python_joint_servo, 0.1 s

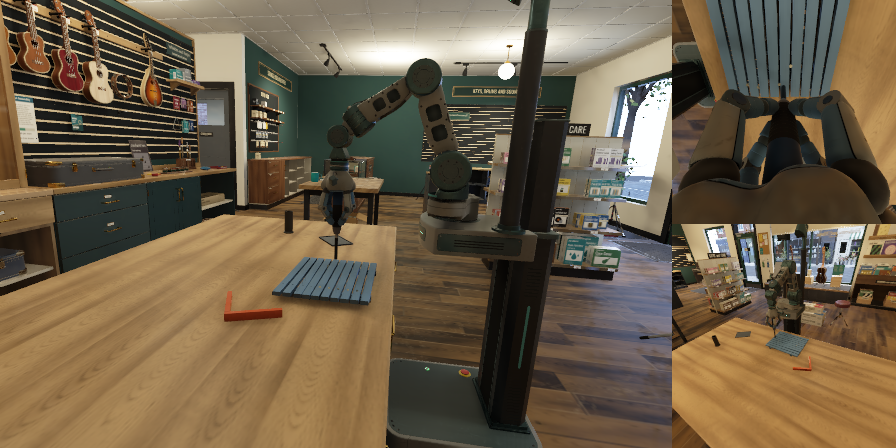R joints -70 77 13 118 0 49 39, 448 112 170, 0 0 -100, 69 -73 0, 25, tips 0 -23 155, 22 0 156, 0 21 155, -22 0 156. Torso joints 594. Base. Camera 289 1224 398, 14 -97 -21, -99 -15 4
arm.servo_j([-1.215, 1.352, 0.227, 2.063, -0.007, 0.849, 0.677])
arm.gripper.move(0.025)
arm.move_thumb(0.000, -0.023, 0.155)
arm.move_index(0.022, 0.000, 0.156)
arm.move_middle(0.000, 0.021, 0.155)
arm.move_ring(-0.022, 0.000, 0.156)
torso.move(0.594)
base.move(0.000, 0.000, 0.000)

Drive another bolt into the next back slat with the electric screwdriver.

arm.servo_j([-1.227, 1.363, 0.216, 2.088, -0.007, 0.835, 0.678])
arm.gripper.move(0.010)
arm.move_thumb(0.001, -0.009, 0.149)
arm.move_index(-0.007, 0.000, 0.138)
arm.move_middle(0.004, -0.004, 0.140)
arm.move_ring(0.004, -0.001, 0.141)
